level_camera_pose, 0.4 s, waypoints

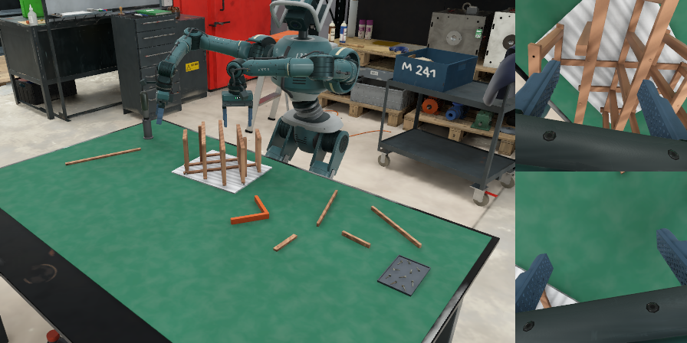R -419 652 1836, -24 97 -5, -22 0 98, 107. L -71 594 1604, 0 100 0, -99 0 -10, 80. Base. Camera 821, 0 44 90, 100 -1 0
R395663709476597495478500598107 L482648651500600500401500490080 B500500500

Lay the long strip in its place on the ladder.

R384678707464593504511500599107
